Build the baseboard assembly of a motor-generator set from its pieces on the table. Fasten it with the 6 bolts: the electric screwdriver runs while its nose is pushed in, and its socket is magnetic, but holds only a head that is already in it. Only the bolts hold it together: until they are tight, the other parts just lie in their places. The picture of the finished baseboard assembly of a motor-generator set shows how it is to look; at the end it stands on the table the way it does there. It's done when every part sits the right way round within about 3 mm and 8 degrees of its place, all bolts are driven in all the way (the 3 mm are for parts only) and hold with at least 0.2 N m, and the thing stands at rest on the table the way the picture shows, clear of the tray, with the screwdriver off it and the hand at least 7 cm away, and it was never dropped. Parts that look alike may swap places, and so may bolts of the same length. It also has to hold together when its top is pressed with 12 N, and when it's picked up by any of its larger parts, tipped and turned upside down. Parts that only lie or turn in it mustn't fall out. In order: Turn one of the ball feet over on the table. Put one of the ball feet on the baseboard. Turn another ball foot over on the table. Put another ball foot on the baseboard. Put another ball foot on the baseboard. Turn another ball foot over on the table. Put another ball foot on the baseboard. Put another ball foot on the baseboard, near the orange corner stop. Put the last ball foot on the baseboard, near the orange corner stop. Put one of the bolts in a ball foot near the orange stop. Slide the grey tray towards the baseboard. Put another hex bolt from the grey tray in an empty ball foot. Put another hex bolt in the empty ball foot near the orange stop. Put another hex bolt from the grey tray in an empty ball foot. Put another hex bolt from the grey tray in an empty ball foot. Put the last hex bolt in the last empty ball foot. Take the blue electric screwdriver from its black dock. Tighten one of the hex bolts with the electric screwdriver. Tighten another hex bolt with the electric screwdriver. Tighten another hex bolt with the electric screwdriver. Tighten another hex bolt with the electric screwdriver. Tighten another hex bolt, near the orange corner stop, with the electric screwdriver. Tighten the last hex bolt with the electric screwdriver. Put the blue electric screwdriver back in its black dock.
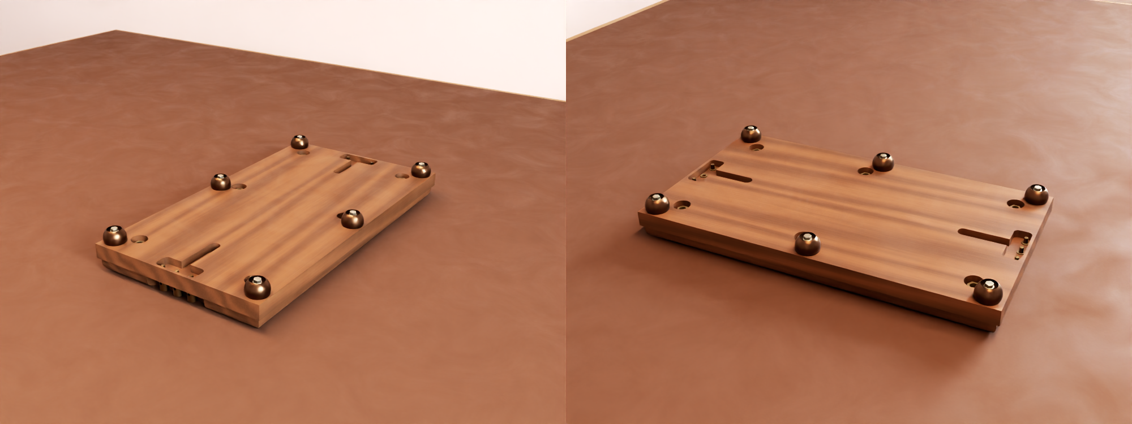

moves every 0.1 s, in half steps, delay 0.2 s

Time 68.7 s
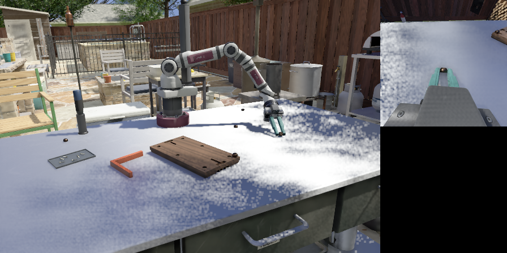C518 R598610541504552415400500496019

hold
hold
hold
hold
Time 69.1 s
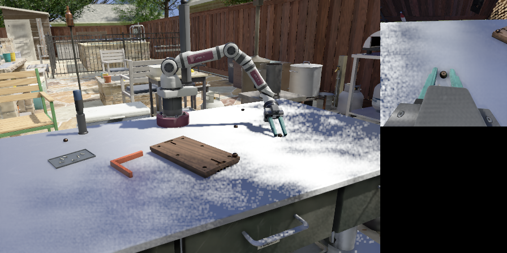C518 R598610541504552415400500496031

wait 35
R500494500504500501500
R500486500510500500505
R498482499524500502500
R497484500543500504500
R499486502556500504500
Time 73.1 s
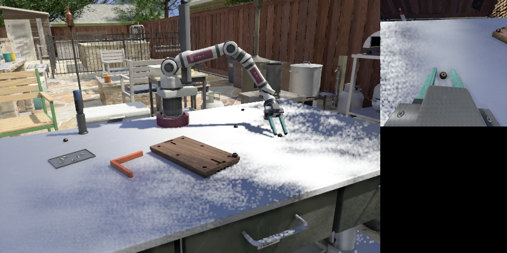C518 R598608540504559419400500496036

R500488503562500503500
R500490503562500503500
R502490501560500502500
R503492503551500500505
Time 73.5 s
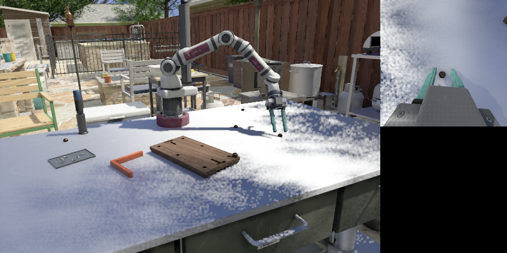C518 R597605541501586449400499496036

R503494503538500500500
R502498501522500502500
R500500500510500500497
R500500500
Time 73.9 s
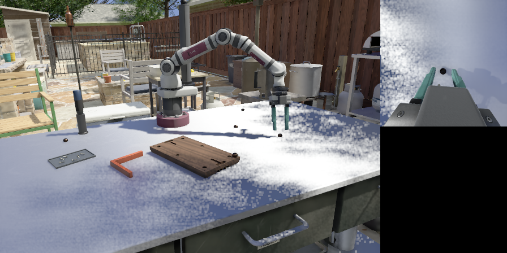C518 R598604542501597474400499495041

hold
hold
hold
hold
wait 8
